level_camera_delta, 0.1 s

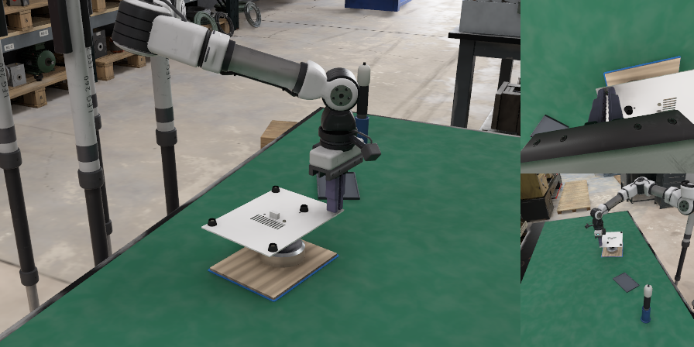R 136 556 1120, 0 100 1, -64 1 -77, 6. Base. Camera 670, 0 40 92, 100 1 0

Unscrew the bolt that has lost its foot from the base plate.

R501499499499442499494
